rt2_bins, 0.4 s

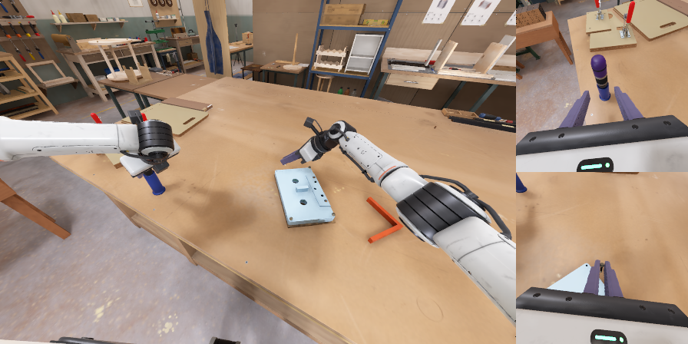R 725 -30 72, 34 58 -74, 86 -51 0, 11. L 520 415 157, 36 61 -70, 86 -51 0, 60. Base. Camera 152 11 530, 72 9 -68, 13 -99 0

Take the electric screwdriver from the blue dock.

0 117 141 125 128 128 128 242 128 128 128 128 128 128 136 128 128 128
